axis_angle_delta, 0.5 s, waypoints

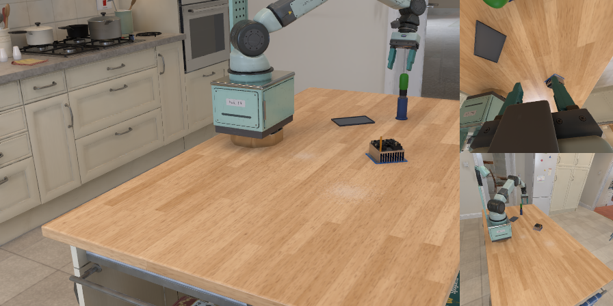R 419 344 238, -4 -40 -92, 100 -9 0, 60. Camera 955 -1665 642, -51 79 -34, 85 53 -4

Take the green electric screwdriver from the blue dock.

position: -1.5 11.8 -1.9; rotation: 0.75 -0.18 -0.64 25.2
